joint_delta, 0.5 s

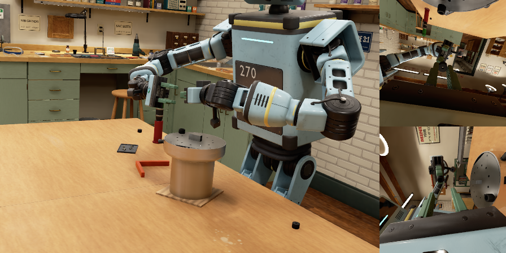R joints 69 49 -82 99 -6 48 -30, 402 -60 316, -14 99 8, 18 10 -98, 40. L joints 63 48 -64 110 -46 38 -69, 405 40 333, -2 -98 -17, 100 -2 1, 21. Torso joints 509. Base. Camera 1149 1226 572, -53 -82 -24, -85 52 8

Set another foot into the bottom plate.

R464498524549565397534500 L501463488496482463516480
